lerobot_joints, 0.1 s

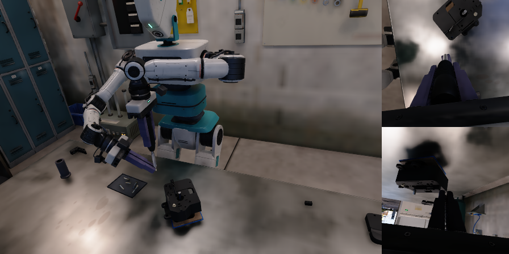R joints 61 14 -65 67 -74 69 -69, 486 106 129, -22 77 -59, -96 -28 0, 4. L joints 103 29 -90 91 -79 96 -19, 481 118 257, 1 0 -100, 99 15 1, 32. Torso joints 354. Base. Camera 1065 596 703, -77 -41 -48, -42 90 -9
{"right_j1.pos": 60.9, "right_j2.pos": 13.7, "right_j3.pos": -65.0, "right_j4.pos": 66.8, "right_j5.pos": -74.1, "right_j6.pos": 68.7, "right_j7.pos": -68.8, "right_grip.pos": 3, "left_j1.pos": 103.1, "left_j2.pos": 29.0, "left_j3.pos": -90.3, "left_j4.pos": 90.8, "left_j5.pos": -78.6, "left_j6.pos": 95.7, "left_j7.pos": -18.7, "left_grip.pos": 25, "t1.pos": 353.7, "forward.pos": 0.0, "left.pos": 0.0, "turn_left.pos": 0.0}

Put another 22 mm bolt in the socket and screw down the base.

{"right_j1.pos": 60.9, "right_j2.pos": 13.7, "right_j3.pos": -65.1, "right_j4.pos": 66.9, "right_j5.pos": -74.3, "right_j6.pos": 68.6, "right_j7.pos": -68.6, "right_grip.pos": 14, "left_j1.pos": 103.2, "left_j2.pos": 28.9, "left_j3.pos": -90.2, "left_j4.pos": 90.5, "left_j5.pos": -78.3, "left_j6.pos": 96.1, "left_j7.pos": -18.8, "left_grip.pos": 0, "t1.pos": 353.8, "forward.pos": 0.0, "left.pos": 0.0, "turn_left.pos": 0.0}
